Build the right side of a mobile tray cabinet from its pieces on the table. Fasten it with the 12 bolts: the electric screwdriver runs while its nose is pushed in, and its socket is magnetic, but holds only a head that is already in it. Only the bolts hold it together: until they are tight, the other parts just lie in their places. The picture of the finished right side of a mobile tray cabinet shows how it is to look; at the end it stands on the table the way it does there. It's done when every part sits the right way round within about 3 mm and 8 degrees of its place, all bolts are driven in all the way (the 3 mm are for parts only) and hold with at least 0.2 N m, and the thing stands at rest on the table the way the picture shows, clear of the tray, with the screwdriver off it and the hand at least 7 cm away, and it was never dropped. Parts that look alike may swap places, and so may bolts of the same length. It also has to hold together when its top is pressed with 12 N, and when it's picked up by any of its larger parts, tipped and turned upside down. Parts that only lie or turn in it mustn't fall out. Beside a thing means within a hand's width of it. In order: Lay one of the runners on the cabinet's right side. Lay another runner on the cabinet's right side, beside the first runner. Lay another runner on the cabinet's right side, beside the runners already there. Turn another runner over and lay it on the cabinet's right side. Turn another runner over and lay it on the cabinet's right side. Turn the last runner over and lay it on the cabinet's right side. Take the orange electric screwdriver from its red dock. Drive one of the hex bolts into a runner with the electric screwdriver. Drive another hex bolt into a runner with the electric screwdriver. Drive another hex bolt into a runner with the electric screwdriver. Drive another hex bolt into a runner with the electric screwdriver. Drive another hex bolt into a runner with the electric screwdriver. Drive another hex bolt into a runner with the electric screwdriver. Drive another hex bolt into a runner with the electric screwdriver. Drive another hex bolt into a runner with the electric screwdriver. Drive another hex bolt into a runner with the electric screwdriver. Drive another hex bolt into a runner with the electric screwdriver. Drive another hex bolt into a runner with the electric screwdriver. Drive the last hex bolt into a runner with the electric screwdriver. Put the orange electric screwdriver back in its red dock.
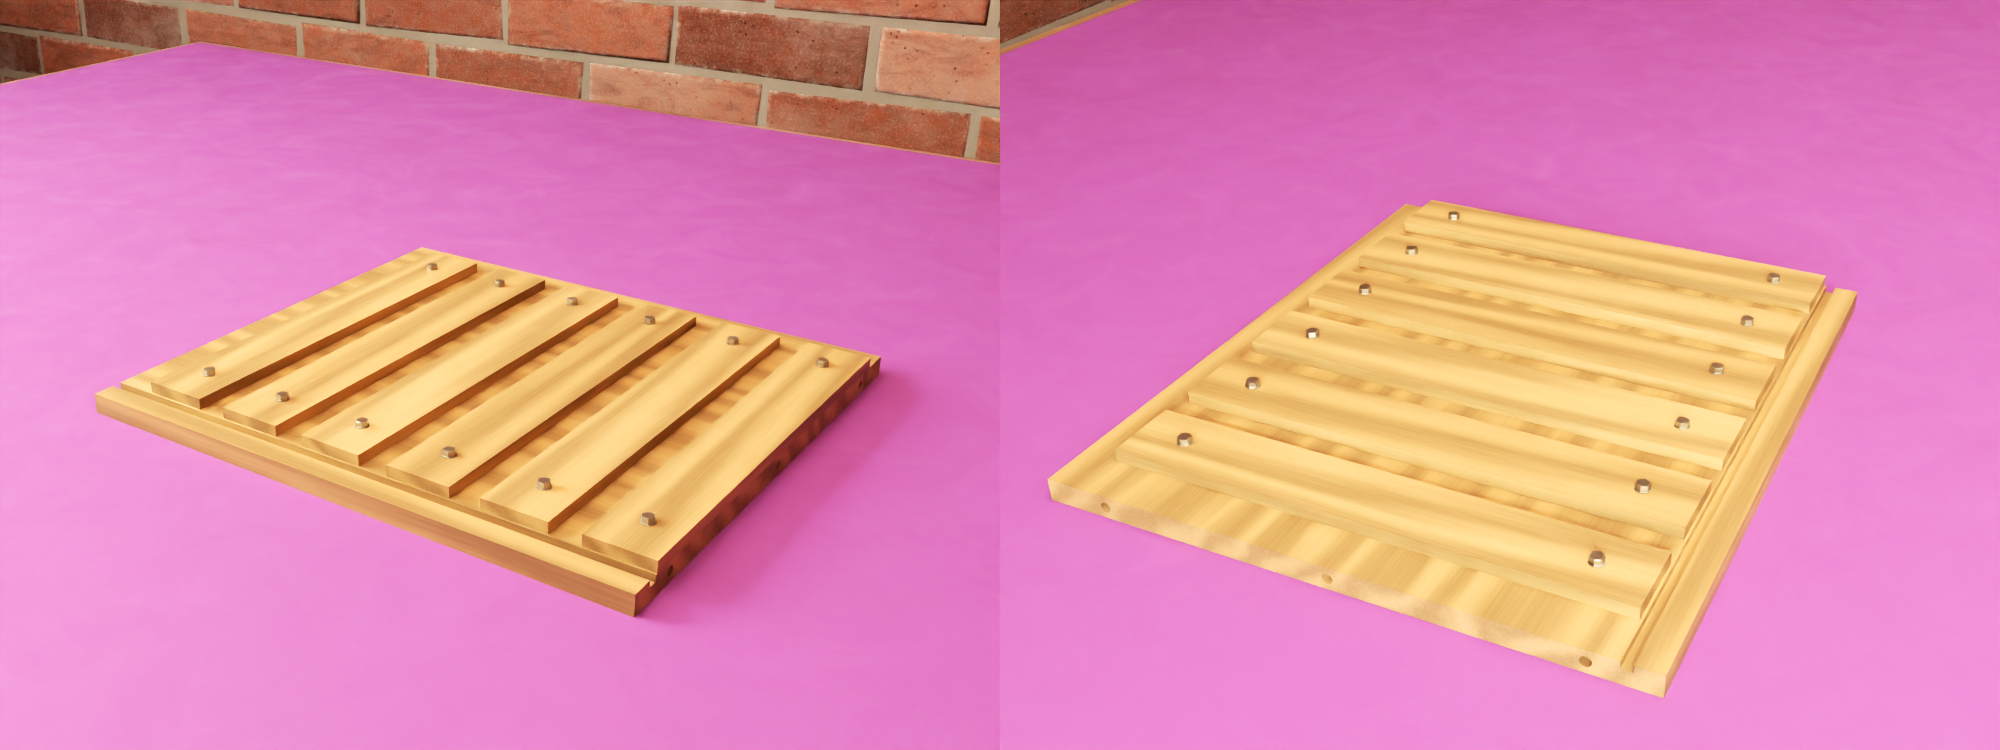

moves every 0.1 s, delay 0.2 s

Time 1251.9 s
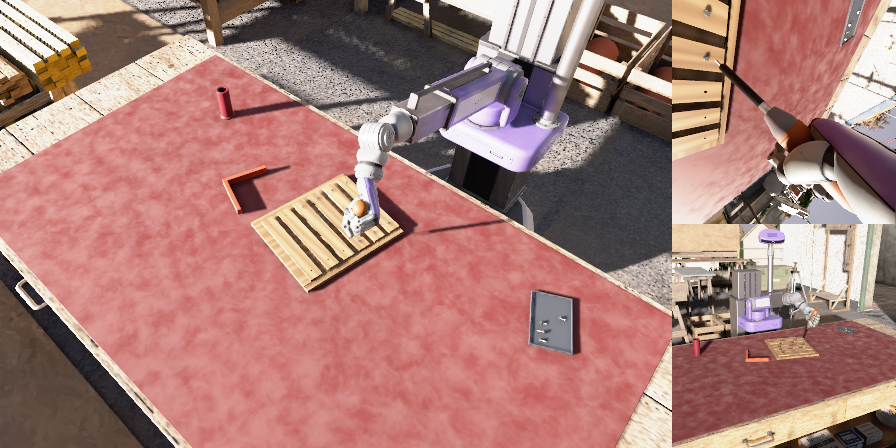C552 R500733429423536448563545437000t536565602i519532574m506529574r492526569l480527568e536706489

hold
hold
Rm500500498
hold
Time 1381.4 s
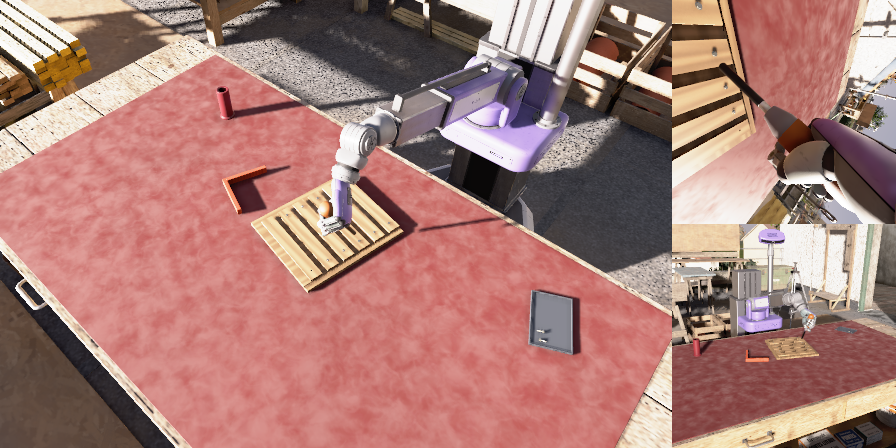C552 R488737433419553475550540423000t536565602i519532574m505529574r491526568l480528568e527703484

R549497473500495500500
R549497473500495500500l502500485
R550497474500496500500
R550497475500496500500m500500498
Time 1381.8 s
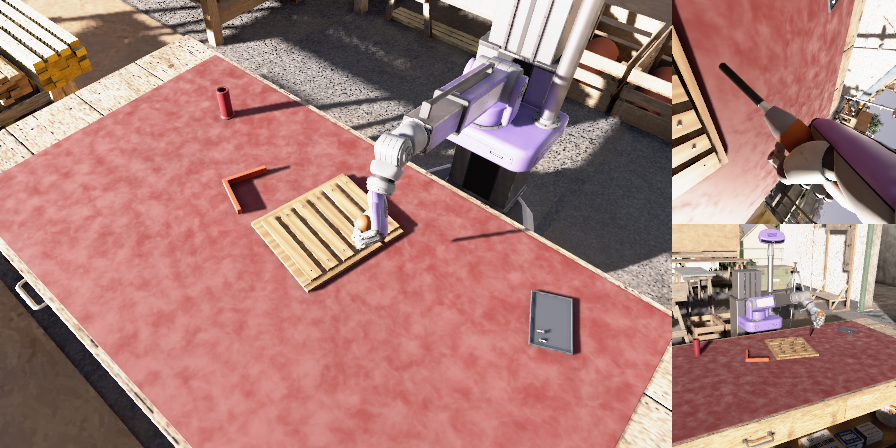C552 R508737422420552471553540426000t536565602i519532574m506529574r492526568l480528568e543703477

R550497475500495500500
R549497475499495500500t497503497
R549497474499495500500
R549499475499496500500
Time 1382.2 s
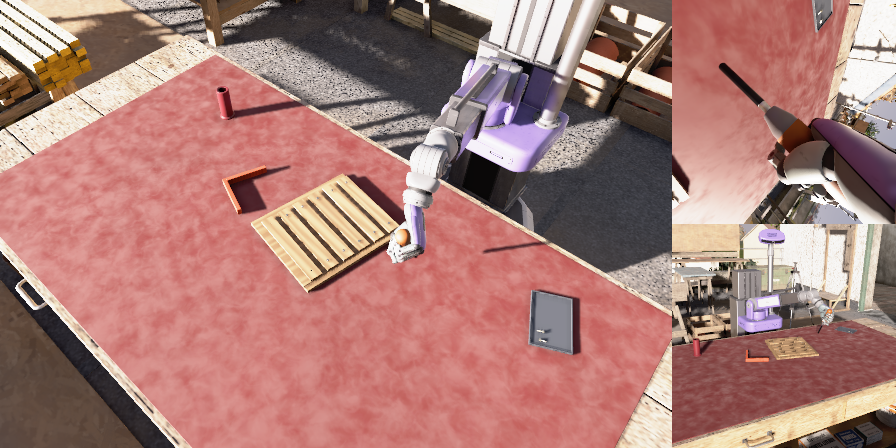C552 R528736412421551466557541429000t536565602i519532574m506529574r492526568l480527568e559703469

R550499476500496500500
R551499476499495500500t498502499
R551499476499495500500t498502500
R551499477499495500500
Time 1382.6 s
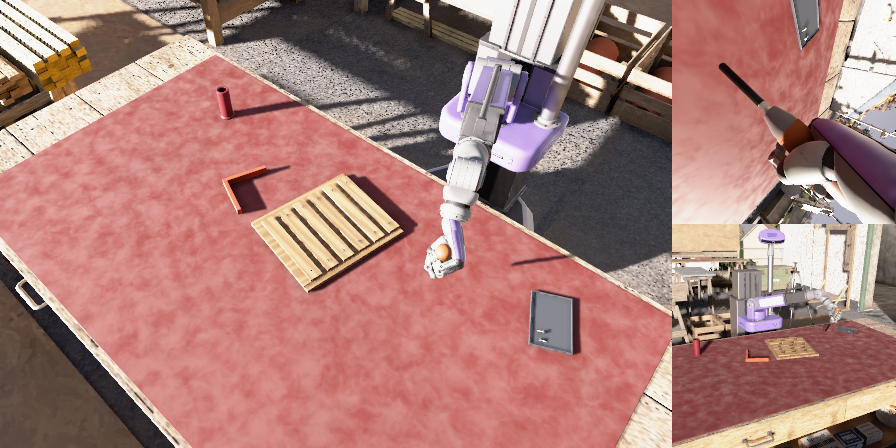C552 R550736400423550461561541432000t535566600i519531574m506529574r492526568l480527568e578703460

R551498478499495500500
R551498478499495500500
R551499477499495500500l503501485
R550501477498495500500t499502499
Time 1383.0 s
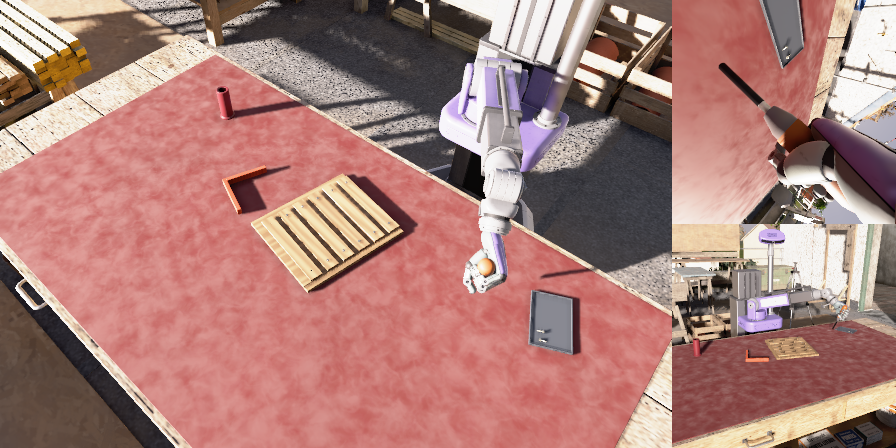C552 R570736391425548455564541435000t536565601i519531574m506529574r492526568l480527568e594704453

R550501478498495500500
R549502478499495500500
R549503477499494500500
R546505478498495500500
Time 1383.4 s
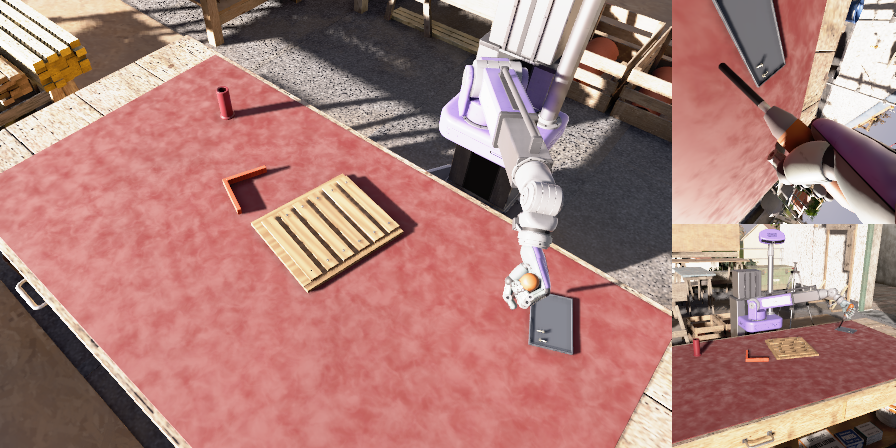C552 R590737381427546450568540439000t536565601i519531573m506529574r492526568l480528568e609706446

R540506482498496499500m499501498
R528507488499497499500l502500485
R516507494
hold
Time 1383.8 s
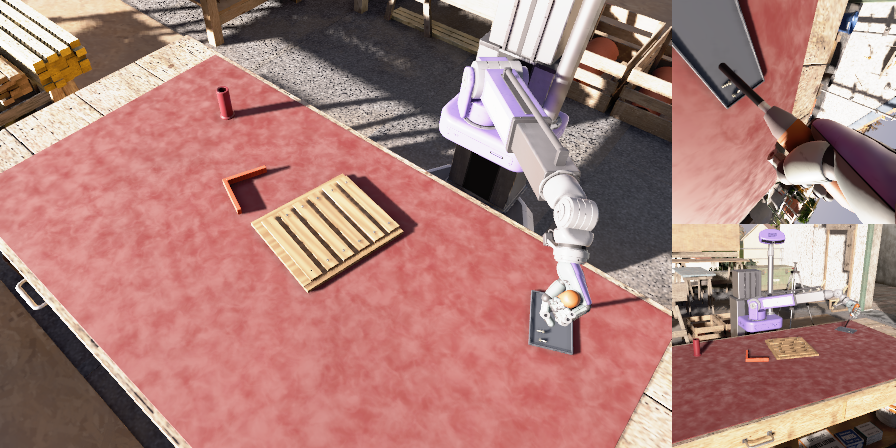C552 R607740373430545445571539441000t536565601i519531573m505529574r492526568l480528568e621709440

R502500501500499499500m500500498
Rt498503499
hold
Rm501499498
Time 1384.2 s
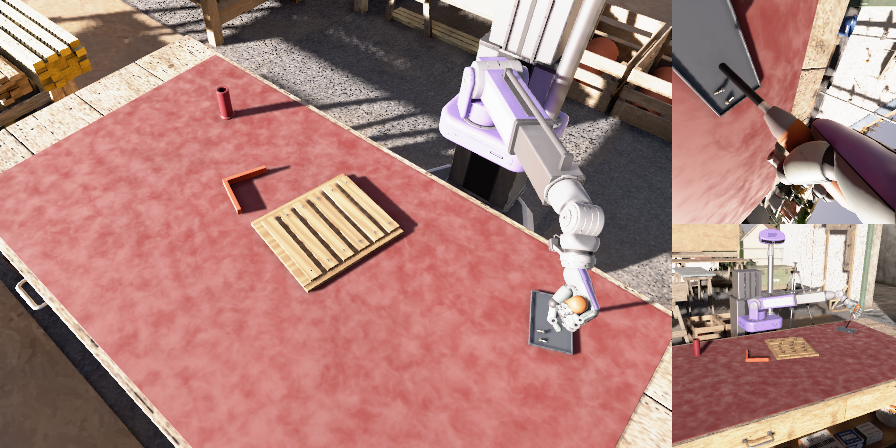C552 R608742373430545444572539442000t536565602i519531573m505529574r492526568l480527568e622710440

Rr500502486
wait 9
Rl503501485
hold
hold
hold
R500498501500500500500
R499497502499500500500m499500498
R498496504496500500500l502500485
R496494506492500499500
R494493508488500499500
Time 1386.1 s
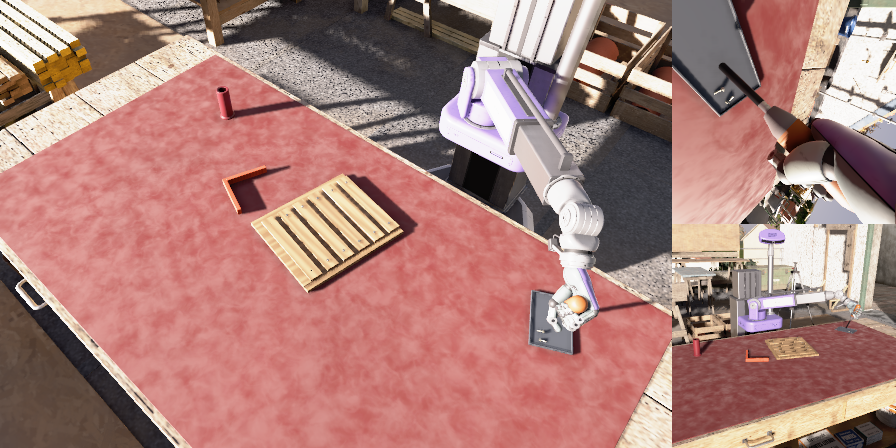C552 R608742372430544443572539442000t536565602i519531573m506529574r492526568l480528568e622710440

R493492511485501499500
R492491513483501500500m501500498
R492491513483501500500
R492492512484500500500t498503498
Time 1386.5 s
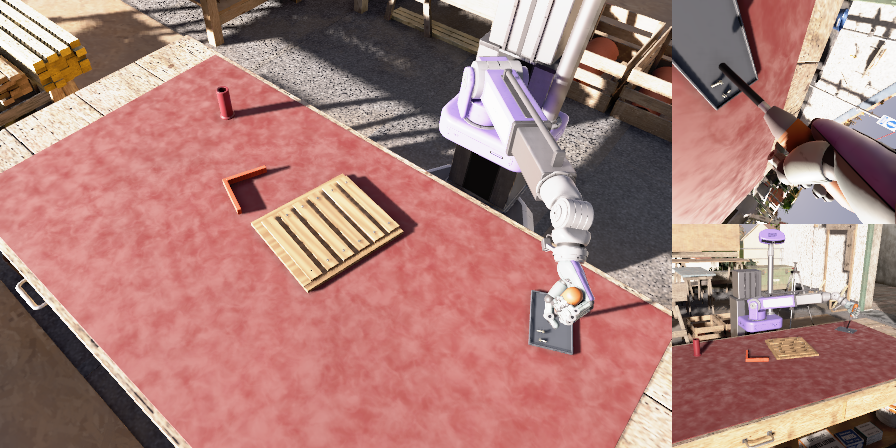C552 R606739375430536438572529437000t536565602i519531573m505529574r492526568l480527568e620714447

R494494510487500500500
R496497507491500500500
R498500503495500500500
R499501501
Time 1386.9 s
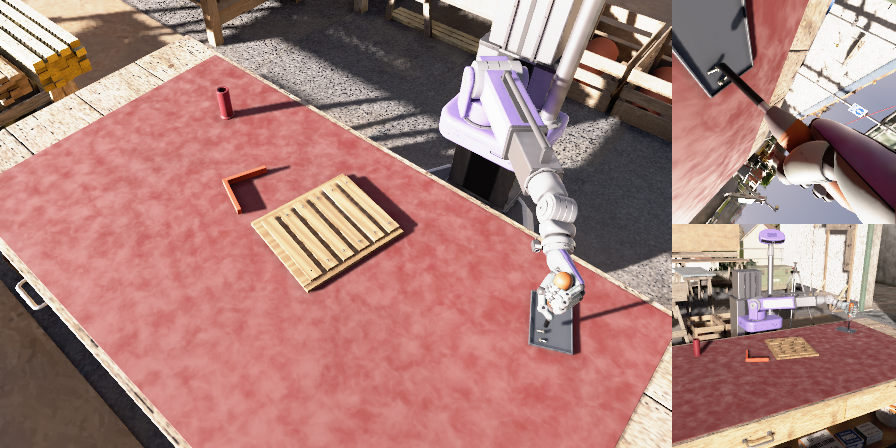C552 R603736379430520432571514431000t536565601i519531573m506529574r492526568l480527568e617722457

hold
R500500501
hold
hold
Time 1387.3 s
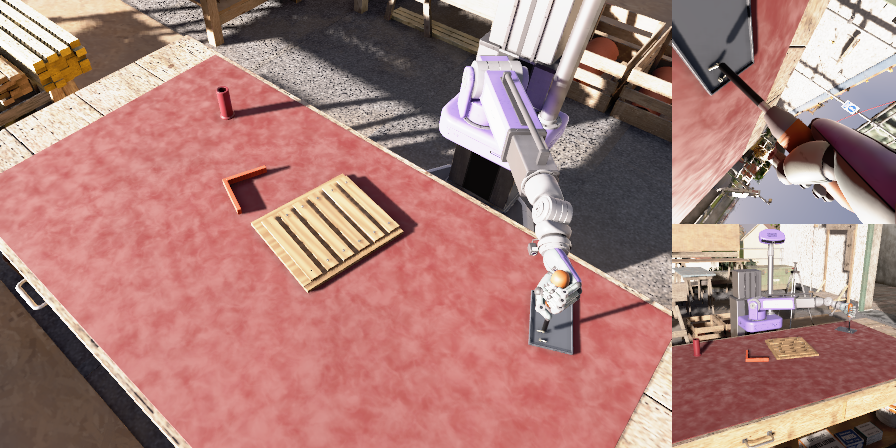C552 R603737379430518431571512431000t536565601i519531573m506529574r492526568l480527568e617724458

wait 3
Rm499500498
hold
Rt498503499
R499499500
R499500499
R499500499
R500500500m501500498
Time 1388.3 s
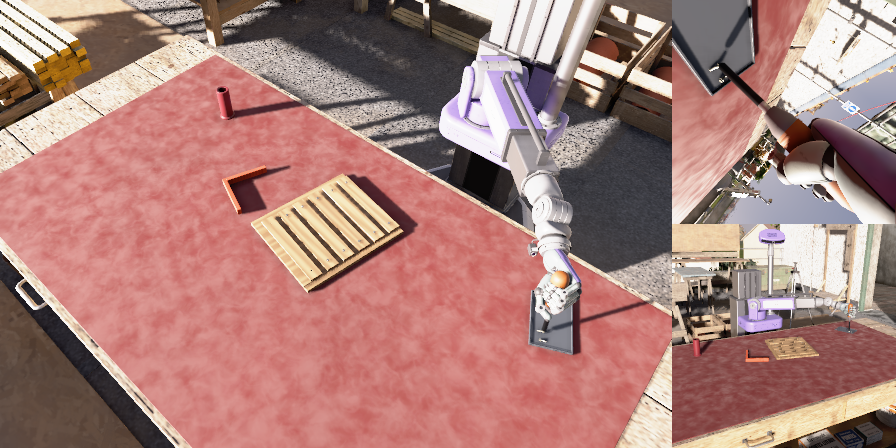C552 R602738379430518431571512431000t536565602i519531573m505529574r492526568l480527568e617724457

hold
R500499500l503501485
R500499500
R500500500
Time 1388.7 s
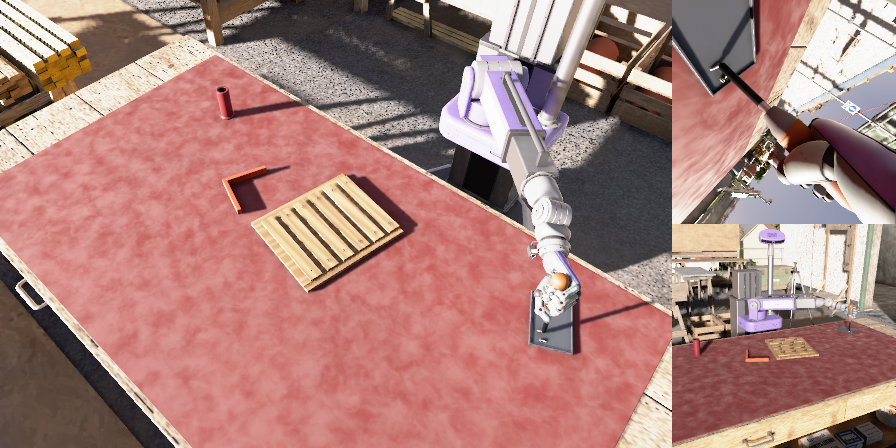C552 R602738378430518431571512431000t536565602i519531573m506529574r492526568l480527568e617724457

hold
hold
hold
Rl502500485
hold
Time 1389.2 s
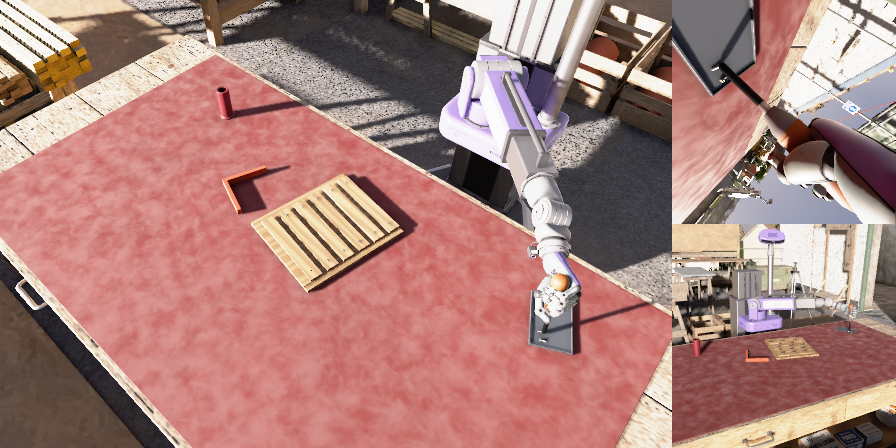C552 R602738378430518431571512431000t536565602i519531573m506529574r492526568l480528568e617725456

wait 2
Rr499502486
Ri501498493
hold
R499498501r500502486
Rm499500498
Ri501499492
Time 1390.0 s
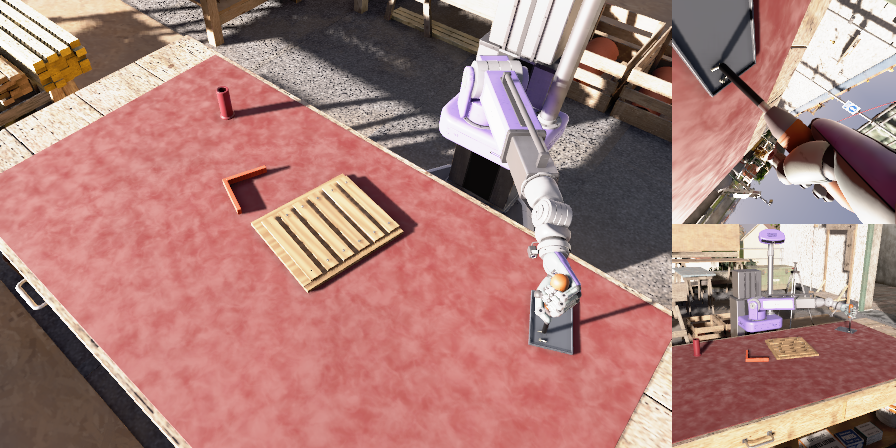C552 R602738378430519431571512431000t536565602i519531574m506529574r491526568l480527568e617725456

R500498502
R500499502500499500500
R501499505500500500500
R501499508500501500500m501500498
R501499510500502500500
R501499511500502500500t498504498
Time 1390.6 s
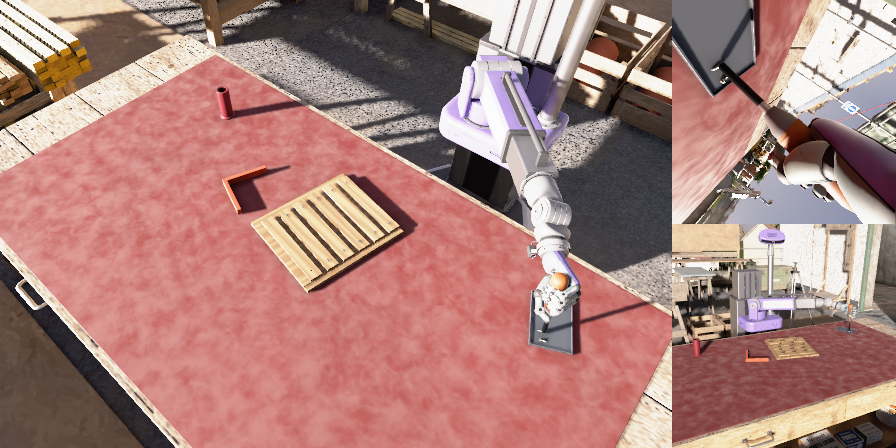C552 R603738379430518431571512431000t536565602i519531574m505529574r491526568l480527568e617725458

R501499511500503500500
R501498511l503501485
R501498510500502500500i501500492
R500499510501502500500
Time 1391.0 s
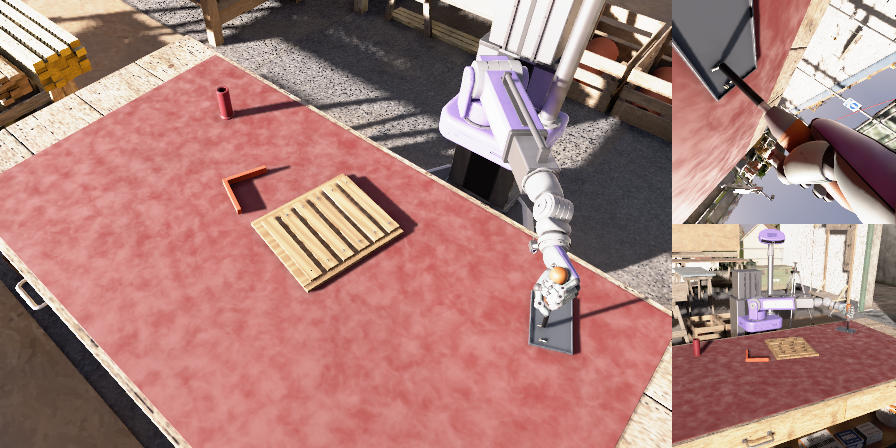C552 R603738383428518433569512429000t536565602i519531574m506529574r491526568l480527568e619725460

R500499510501503500500r500502486
R500498510500503500500
R501498510500503500500t498503498
R501499511500502500500
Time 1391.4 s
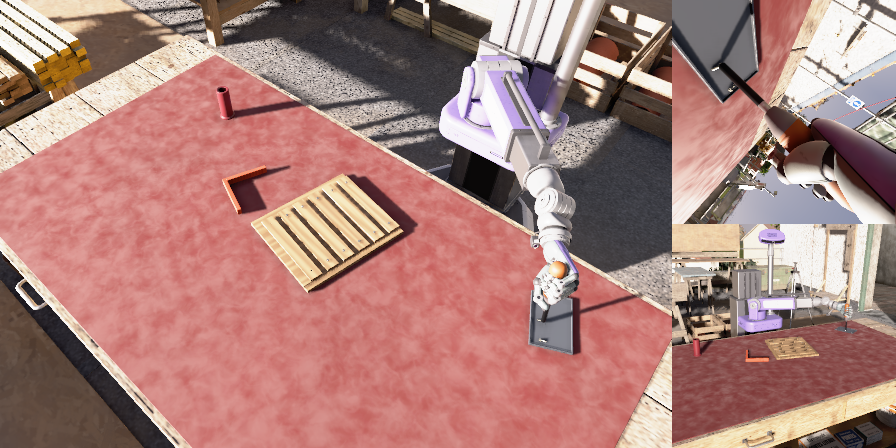C552 R603738386426519436567512427000t536566602i519531573m506529574r492526568l480528568e620725464

R501499511500502500500
R501499511500503500500
R501499510
R501499510501503500500l502500485
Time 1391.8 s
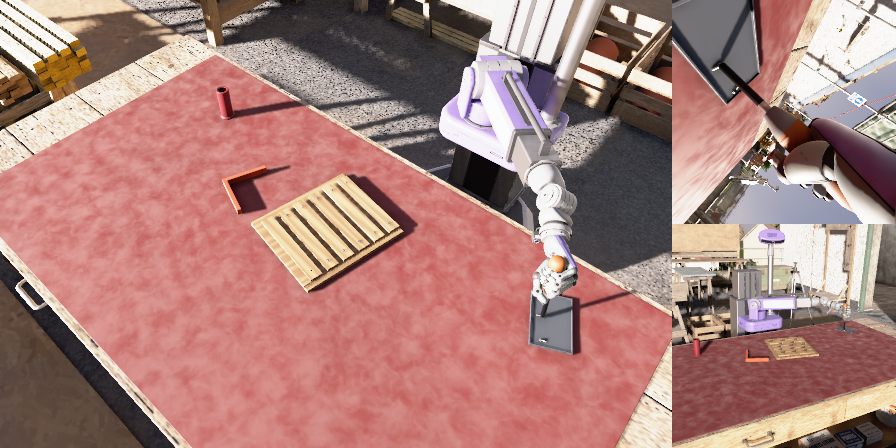C552 R603738390424518438565512425000t536566601i519531573m506529574r492526568l480528568e622725467

R501499510
R501499510500503500500
R501498511500503500500m499500498
R501499510
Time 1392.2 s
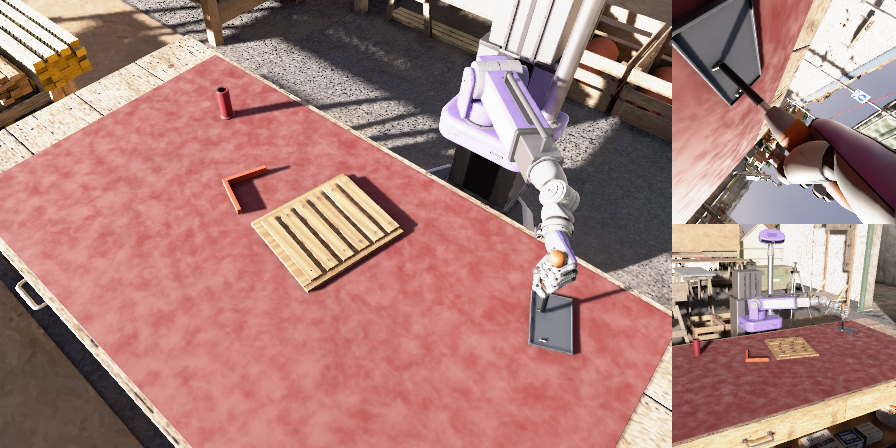C552 R604738395422519441562512422000t536566601i519531573m506529574r492526568l480527568e624725471

R501499510500502500500t498502499
R501499510500503500500
R501499511
R501498511501502500500m501500498
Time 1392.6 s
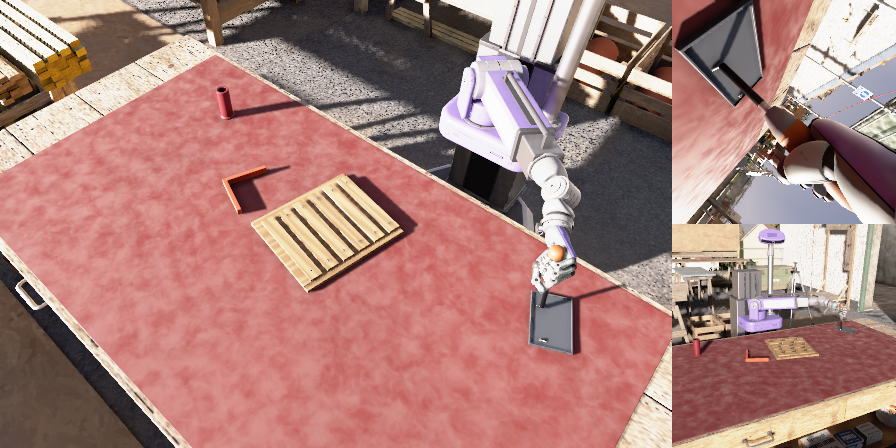C552 R604738398420519443559511420000t536565602i519531573m505529574r492526568l480527568e626725474

R500499510501503500500
R501499510500503500500
R501499510500503500500
R501499510
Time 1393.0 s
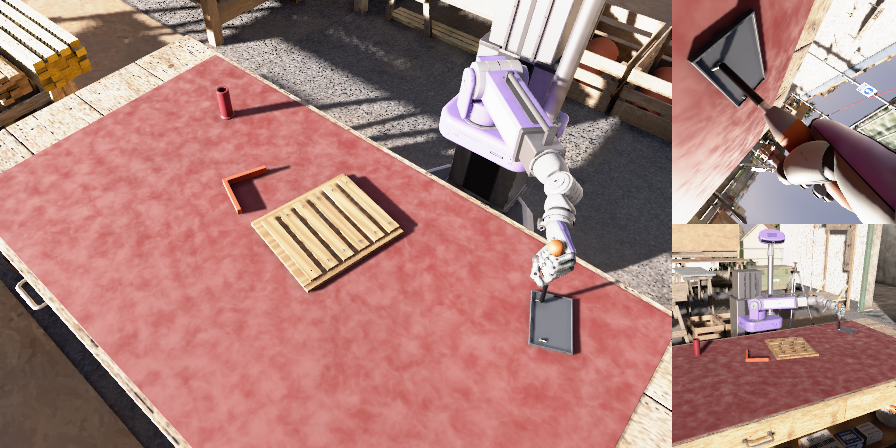C552 R605738402418519446556512418000t536565602i519531573m506529574r492526568l480527568e627725477

R501499510500502500500
R501499510500503500500
R501499509500504500500
R500499508501505500500
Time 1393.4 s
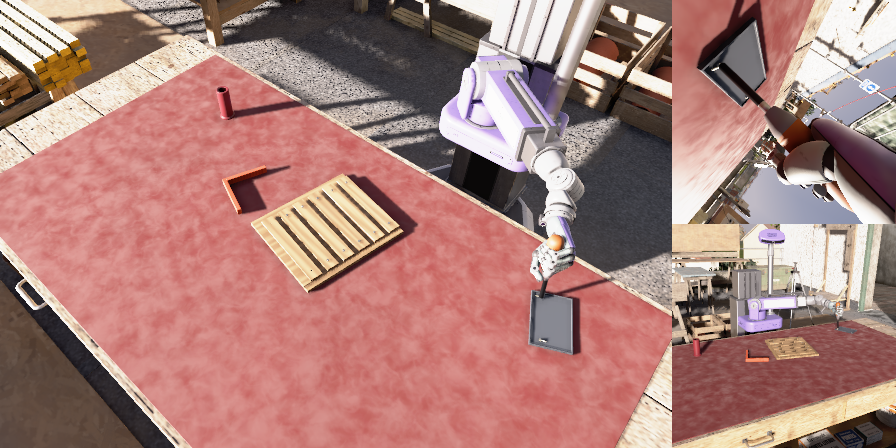C552 R605738406416519449553511416000t536565602i519531573m506529574r492526568l480527568e629725479

R499499507501506500500i500499493
R499499507500506500500
R499499507500506500500l503501485
R499499506501505500500
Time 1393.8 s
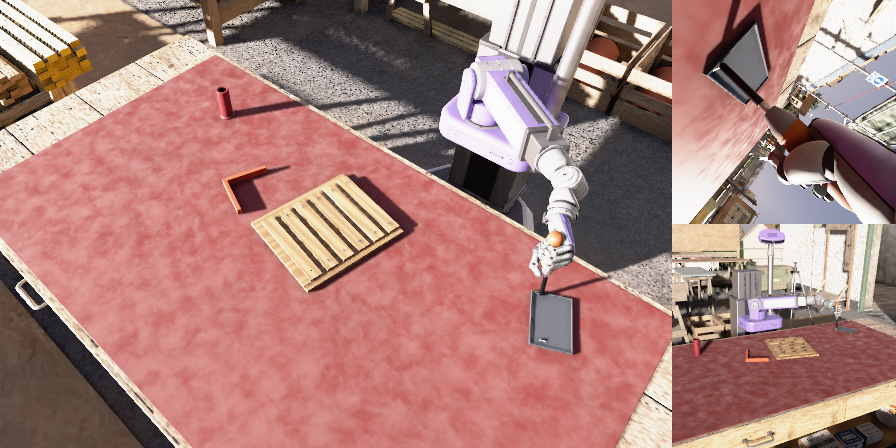C552 R605738408413519454548512413000t536565602i519531573m506529574r492526568l480527568e631725480

R498499504501504500500
R497499503
R497499502i501499493
R497499502
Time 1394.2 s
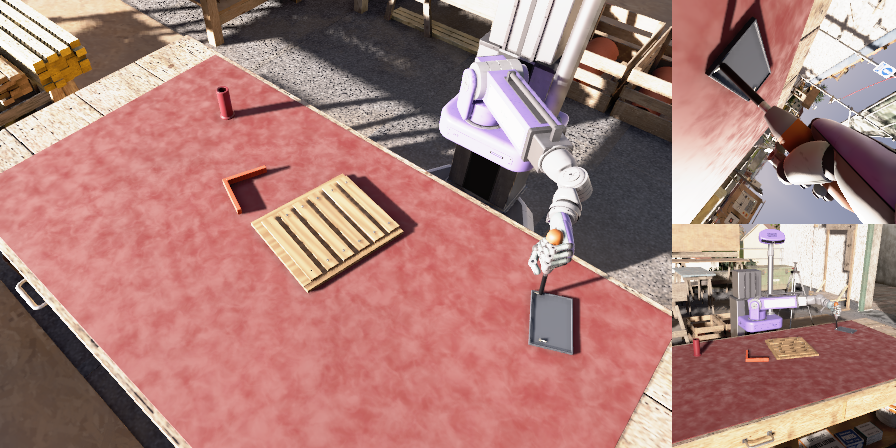C552 R604738410410519460542511410000t536565602i519531574m506529574r492526568l480528568e633725480

hold
Rm499500498
Rl502500485
hold
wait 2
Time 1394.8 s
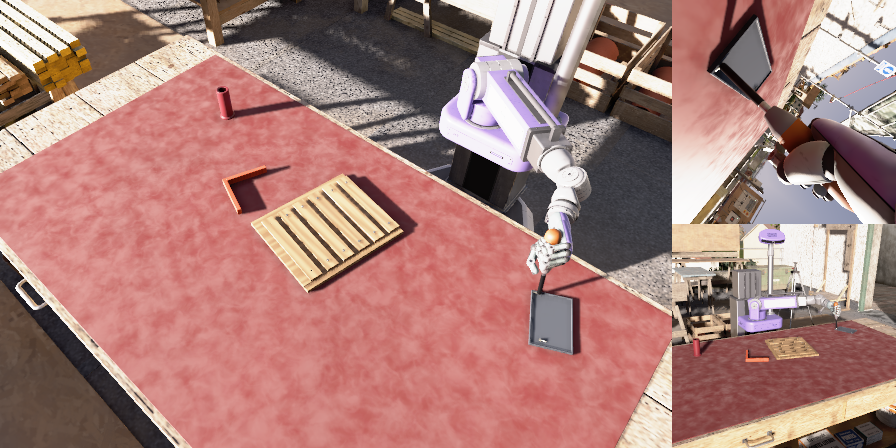C552 R603738411410519460542511410000t536565602i519531574m505529574r492526568l480527568e632725480

Rm501500498
Rr500502487
R500499501
R501498500
R501497499
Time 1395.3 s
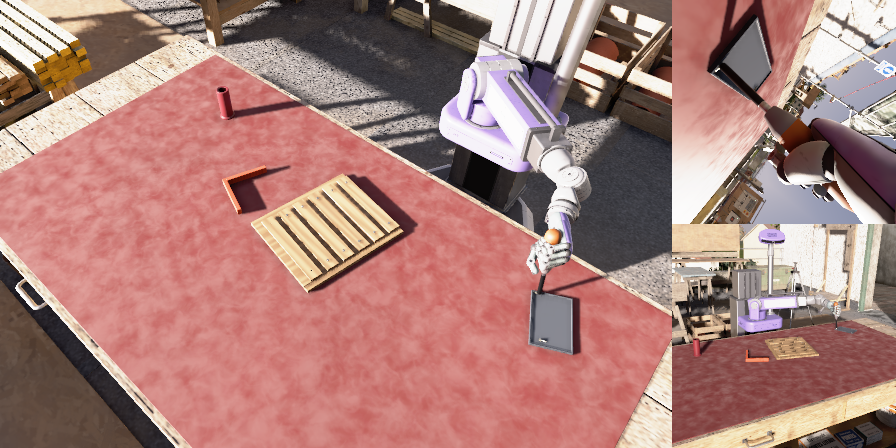C552 R603738411410519460542511410000t536565602i519531574m506529574r492526568l480527568e632725480

R501496499
R501495498502499501500
R503494495505498502500
R506494490508497504500i502499492
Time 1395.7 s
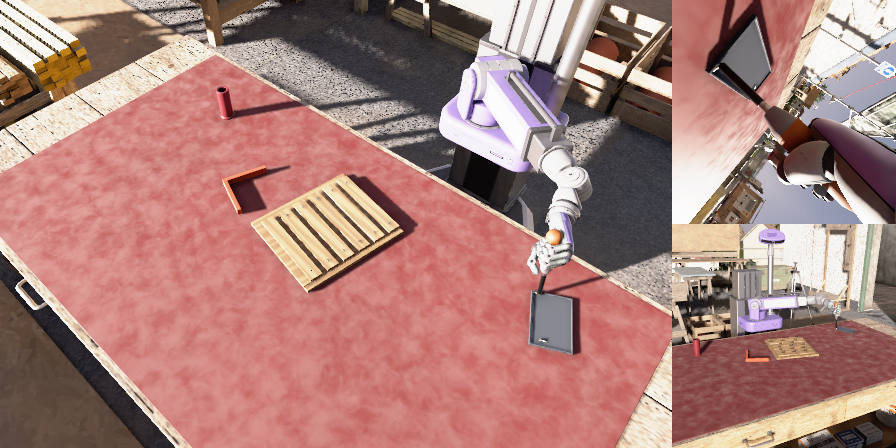C552 R604738410410518460542512410000t536565602i519531574m506529574r492526568l480527568e633725479

R509494485512496506500
R512495482515495508500
R514496481516493509500
R515499483516492508500
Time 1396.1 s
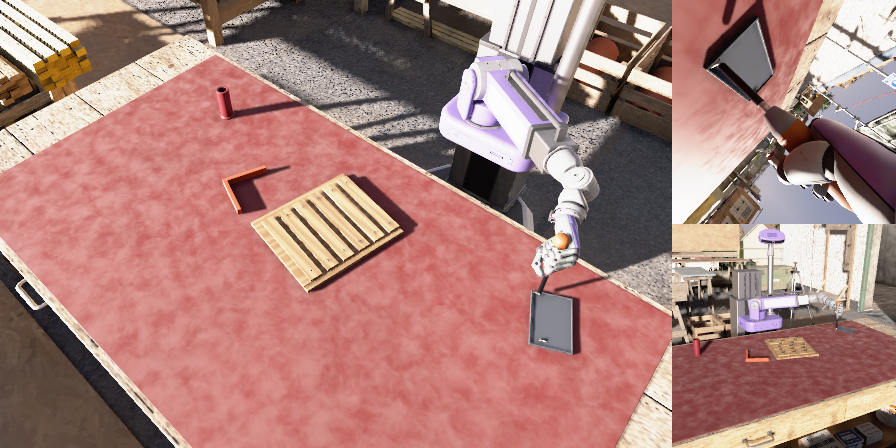C552 R606736405410516459544526414000t536565602i519531574m506529574r492526568l480527568e635720472

R515501484516491508500
R515503486516491507500i501499492
R515505488515490507500l503501485
R517506490515489507500
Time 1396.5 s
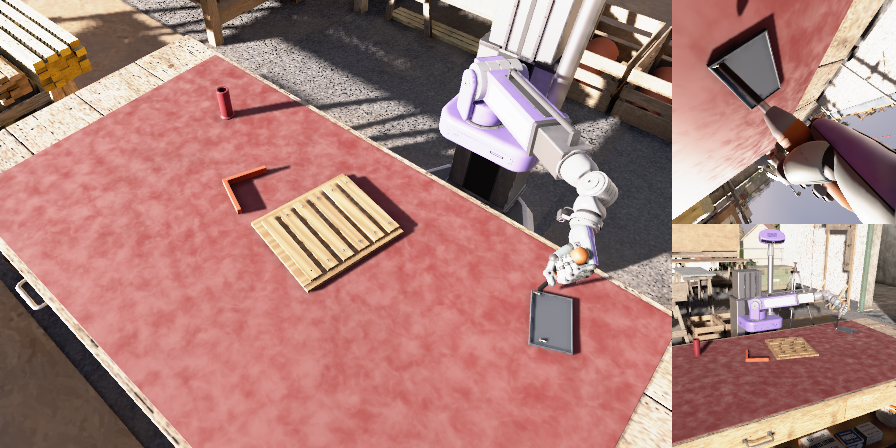C552 R612736399413514454547547425000t536565602i519531574m506529574r492526568l480527568e638717466

R517506492514489507500
R518506493514488506500
R518508495514487506500t499503499i500499492m499500499r499502487
R518509497514486506500
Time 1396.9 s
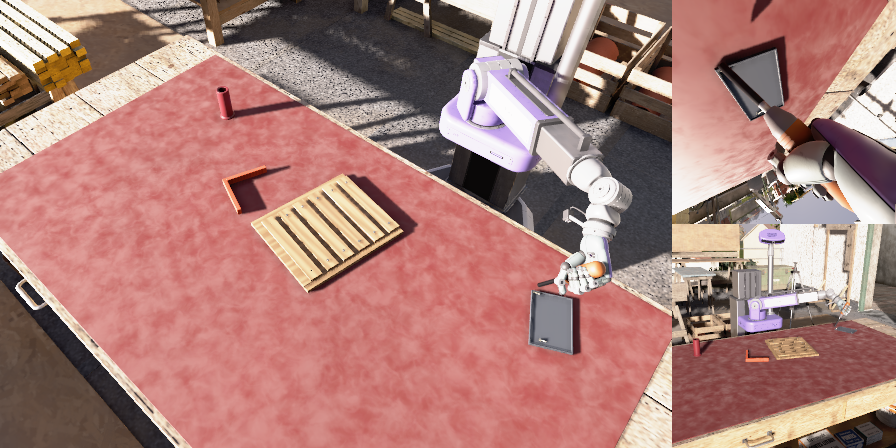C552 R619739394418515445550566444000t536565602i519531574m506529574r492526568l480528568e642715460

R517511499513486505500l502500485
R517512501512486505500t498503498
R518512502511485505500
R519512503511485505500m501499498
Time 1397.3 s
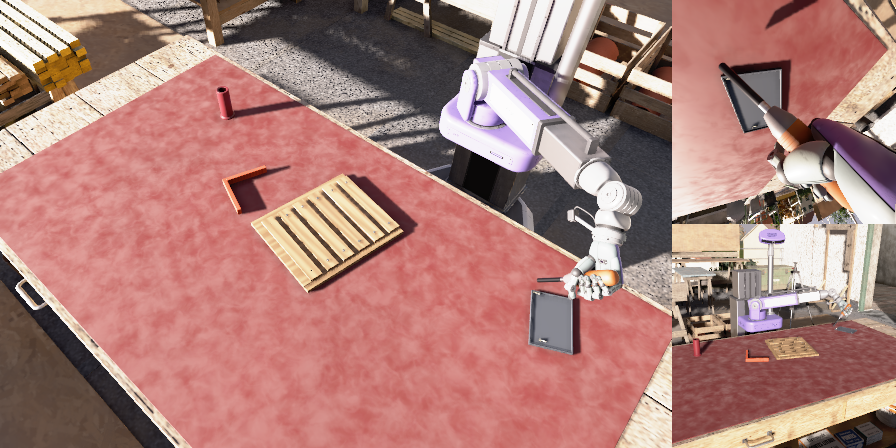C552 R626743392428518434551579466000t537565602i519531573m505529574r491526568l480528568e645714457

R520511505511484504500
R520510506511484504500
R519509507510483504500m500500498
R518508507509484503500r500502487
